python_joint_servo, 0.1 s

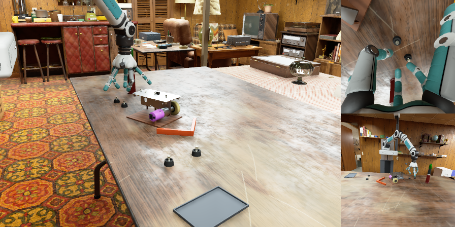R joints -38 63 70 5 47 -70, 563 418 86, -5 4 -100, -26 96 5, 46, tips 0 -32 146, 113 -37 129, 18 25 147, -18 24 147, -112 -37 129. Torso joints 755. Base. Camera 230 -858 437, 38 86 -35, 92 -40 0
arm.servo_j([-0.669, 1.099, 1.226, 0.080, 0.826, -1.222])
arm.gripper.move(0.046)
arm.move_thumb(0.000, -0.032, 0.146)
arm.move_index(0.113, -0.037, 0.129)
arm.move_middle(0.018, 0.025, 0.147)
arm.move_ring(-0.018, 0.024, 0.147)
arm.move_little(-0.112, -0.037, 0.129)
torso.move(0.755)
base.move(0.000, 0.000, 0.000)

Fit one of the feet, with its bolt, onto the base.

arm.servo_j([-0.695, 1.147, 1.203, 0.012, 0.786, -1.211])
arm.gripper.move(0.039)
arm.move_thumb(0.000, -0.030, 0.145)
arm.move_index(0.107, -0.035, 0.134)
arm.move_middle(0.015, 0.020, 0.146)
arm.move_ring(-0.015, 0.021, 0.146)
arm.move_little(-0.107, -0.035, 0.134)
